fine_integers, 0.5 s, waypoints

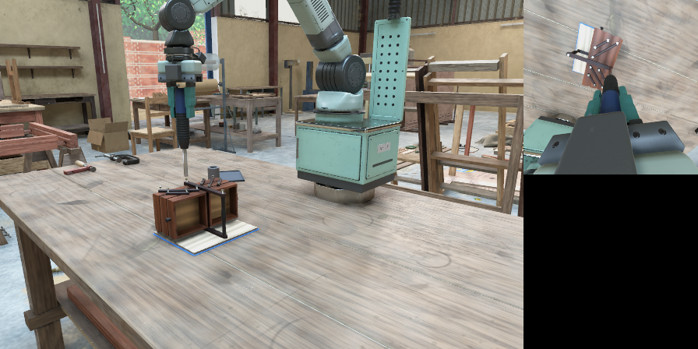R 502 -147 295, 0 0 -100, 52 -85 0, 31. Camera 1030 668 389, -68 -69 -26, -71 70 -1
50192,-14680,29530,-30227,-8478,-65,3110

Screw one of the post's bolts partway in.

49725,-16026,29192,-30228,-8486,-68,38
